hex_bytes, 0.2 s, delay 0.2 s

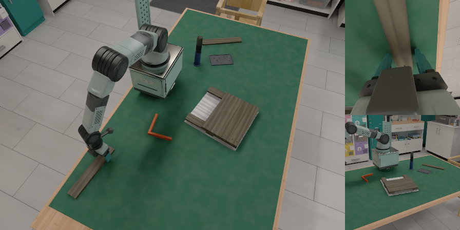R -348 1087 493, 0 100 0, -87 0 50, 66. Camera 1108, 0 83 56, 100 0 0

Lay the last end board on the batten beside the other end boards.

800800800800800800B6C
